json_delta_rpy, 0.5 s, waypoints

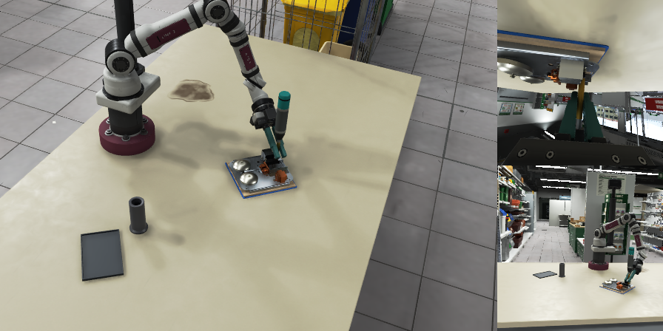R 479 68 821, 61 -62 -50, 71 70 0, 10. Camera 786 -1160 1820, -24 73 -64, 93 36 7

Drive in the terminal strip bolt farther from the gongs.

{"arm": {"position": {"x": -0.8, "y": 0.1, "z": 0.1}, "rotation": {"roll": 0.0, "pitch": 0.3, "yaw": 0.0}, "grip": 0.01}}
